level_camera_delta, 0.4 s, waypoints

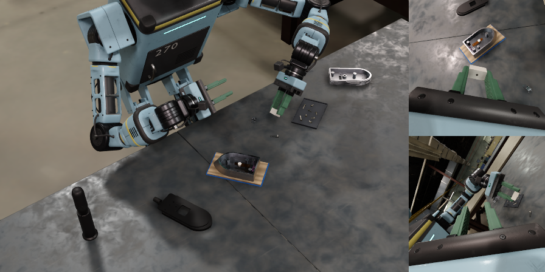R 20 1104 1377, 82 0 58, 41 70 -58, 32. L 192 1243 1424, -44 73 -52, -41 35 85, 34. Base. Camera 2164, -3 69 72, 100 4 0

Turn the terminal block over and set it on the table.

R500501500499500500500 L570570510546480471494
